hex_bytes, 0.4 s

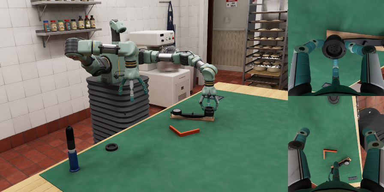R -79 400 1314, 0 100 0, -1 0 100, 142, tips 0 -80 147, 70 40 147, -69 40 147. L 392 588 1562, 0 100 -1, -95 0 -30, 59, tips 0 34 146, 36 -21 146, -32 -20 146. Base. Camera 671, -1 30 95, 100 5 0

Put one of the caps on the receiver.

8008008008008008000008008008008008008008008008007FC804829800800800AF88008008007FE7ED800800800800800800800
